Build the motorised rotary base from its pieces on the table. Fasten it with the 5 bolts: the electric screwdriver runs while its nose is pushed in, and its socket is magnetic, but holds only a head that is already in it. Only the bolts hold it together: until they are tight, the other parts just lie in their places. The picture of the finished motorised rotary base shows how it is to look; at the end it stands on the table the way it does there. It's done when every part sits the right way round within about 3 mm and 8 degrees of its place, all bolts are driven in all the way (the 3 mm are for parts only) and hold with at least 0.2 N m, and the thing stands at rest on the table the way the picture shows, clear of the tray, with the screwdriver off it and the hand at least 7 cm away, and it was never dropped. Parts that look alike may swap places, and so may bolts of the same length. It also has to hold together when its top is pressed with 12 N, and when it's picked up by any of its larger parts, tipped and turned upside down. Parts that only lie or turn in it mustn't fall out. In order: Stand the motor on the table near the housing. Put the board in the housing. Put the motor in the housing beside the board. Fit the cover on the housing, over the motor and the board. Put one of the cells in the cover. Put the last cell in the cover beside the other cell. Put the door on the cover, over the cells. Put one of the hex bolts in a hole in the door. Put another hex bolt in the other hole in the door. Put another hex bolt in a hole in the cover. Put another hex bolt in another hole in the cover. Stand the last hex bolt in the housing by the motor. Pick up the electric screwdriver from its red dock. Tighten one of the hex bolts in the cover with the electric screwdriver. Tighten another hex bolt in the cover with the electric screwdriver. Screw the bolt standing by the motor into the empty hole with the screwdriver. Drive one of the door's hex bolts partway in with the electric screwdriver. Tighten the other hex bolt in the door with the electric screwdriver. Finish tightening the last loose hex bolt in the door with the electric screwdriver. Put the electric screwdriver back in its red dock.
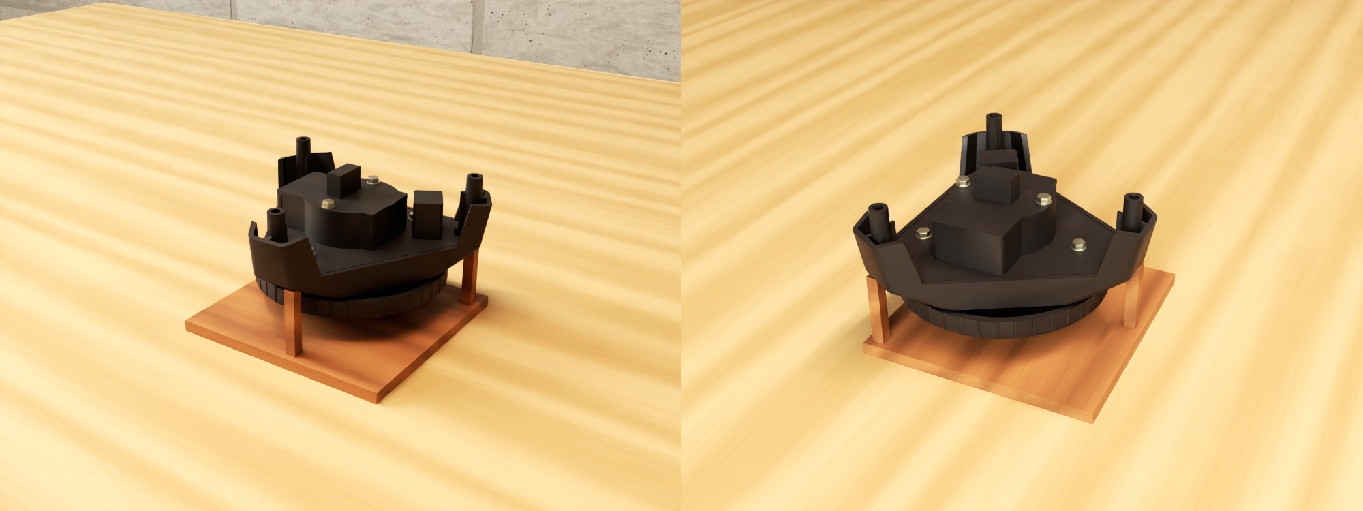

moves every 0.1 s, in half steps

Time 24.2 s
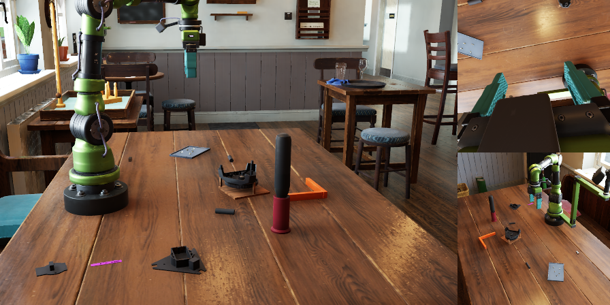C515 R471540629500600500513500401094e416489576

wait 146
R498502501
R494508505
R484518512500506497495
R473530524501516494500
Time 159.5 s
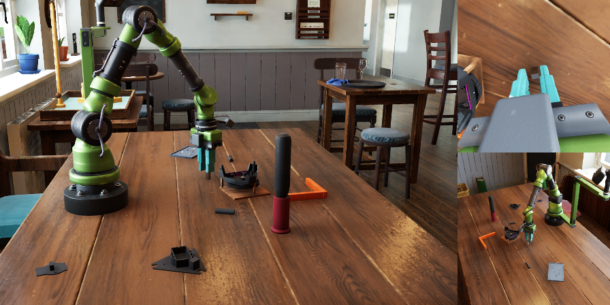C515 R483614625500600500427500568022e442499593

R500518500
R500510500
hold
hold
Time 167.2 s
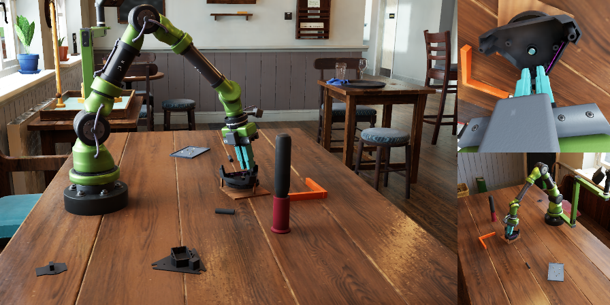C515 R515605606524597503423517561011e446498585

R498502501
hold
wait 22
R500502500
R500504500
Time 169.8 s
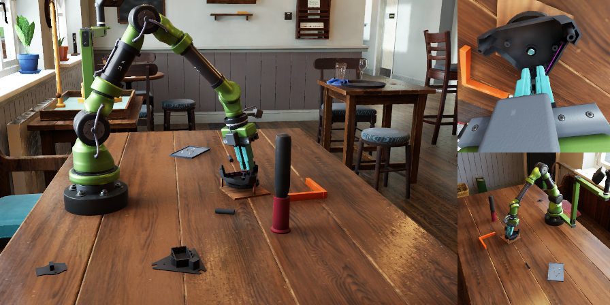C515 R515605606524597503423517561011e446498585

R500506500
R500508500
R498508501
R498506501
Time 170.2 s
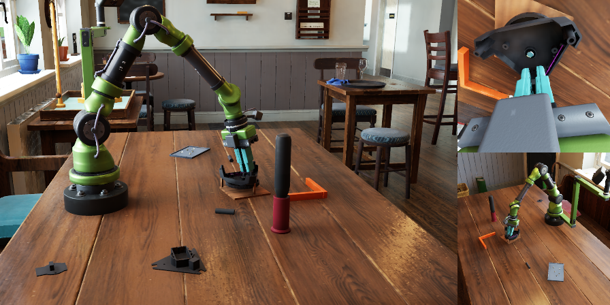C515 R515607607524597503423517561011e447499585

R497504500
hold
R497502500
R497500500
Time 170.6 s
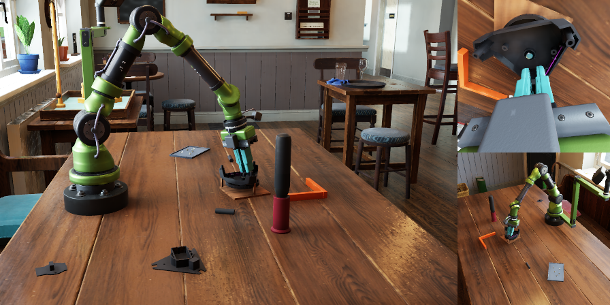C515 R515607606524597504423517561011e446499585

R497500500500498503500
R499502498499498508500
R500502500498500514500
R500500500498500514500
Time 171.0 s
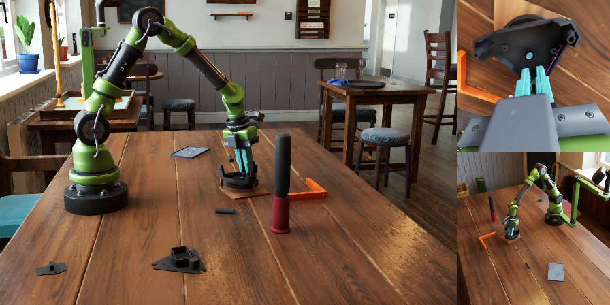C515 R514607606517599503421512561011e448500585

R500500500498498514500
R500500500498498514500
R500500500498500514500
R501502502498500514500
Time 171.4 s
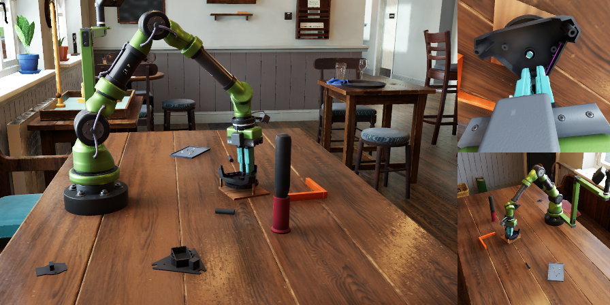C515 R514607606506600501420504560011e452502585

R501502502499500511500
R500502500499500508500
R500502500
R500504500500498503500
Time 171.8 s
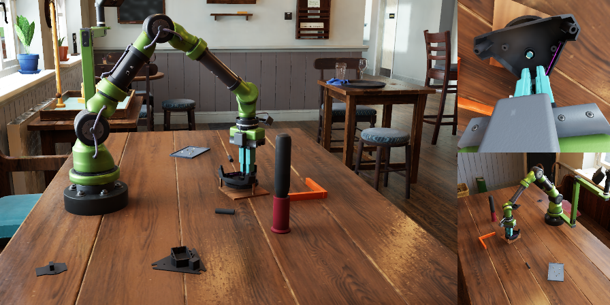C515 R514608606501600501420500560011e455504586

R500504500
R500502500500500500500
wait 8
R500500500500500500514
R500500500500500500505
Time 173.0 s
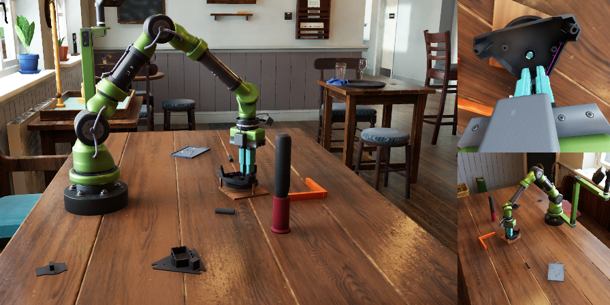C515 R515608606500600501419500559011e455504586

hold
hold
hold
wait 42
R500490500
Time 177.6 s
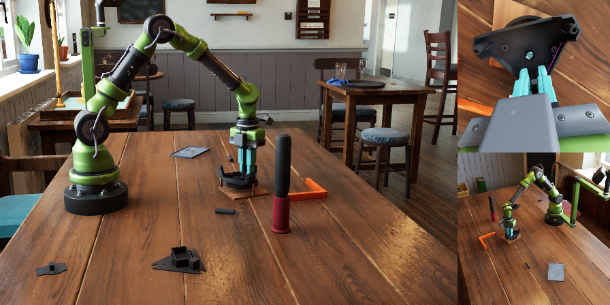C515 R515608606500600501419500559016e455504586

R500478500
R499474496
R493474488
R481482469500506500500
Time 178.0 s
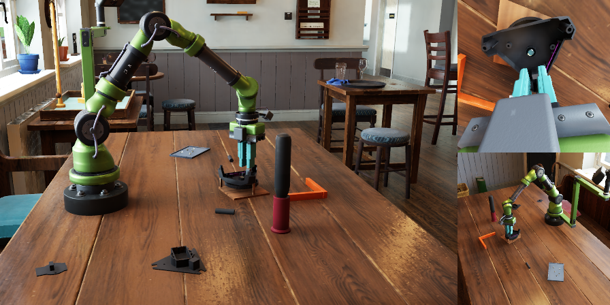C515 R514603605500600501419500559016e452502585

R471494449500512500506
R460500432498524501500
R450500422498536501512
R444500417500544500500
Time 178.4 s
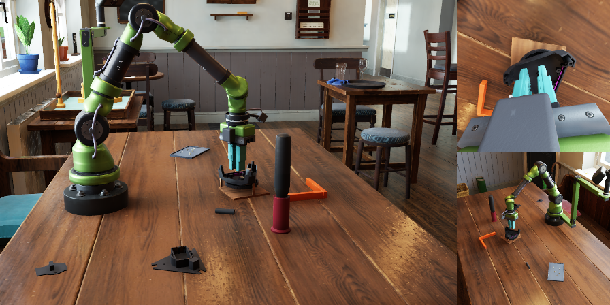C515 R505602591500600500431500573020e445497580

R443500415500546500515
R442500418500548500500
R441500419498550501508
R439500418500554503500
